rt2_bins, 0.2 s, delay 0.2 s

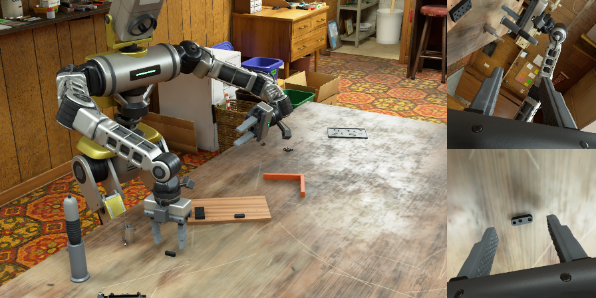R 568 -278 42, 0 -1 -100, 91 41 -1, 61. L 463 76 205, 10 -98 -18, 35 -14 93, 45. Base. Camera 1665 -1073 853, -69 62 -38, 68 74 -2

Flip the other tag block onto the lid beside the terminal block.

0 130 127 123 129 127 126 144 128 128 128 128 128 128 151 128 128 128
